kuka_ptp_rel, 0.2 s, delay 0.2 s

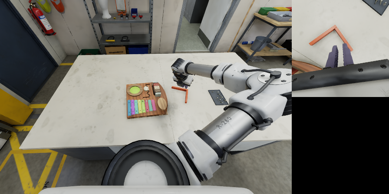R joints 65 110 -114 102 -104 68 80, 763 -269 127, 21 -43 -88, -65 -73 20, 14. Torso joints 643. Base. Head 0 52. Camera 245 0 668, 62 0 -79, 0 -100 0

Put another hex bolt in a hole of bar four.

PTP_REL {A1 0.05, A2 -2.13, A3 -2.76, A4 -3.05, A5 -7.91, A6 -0.52, A7 6.98}
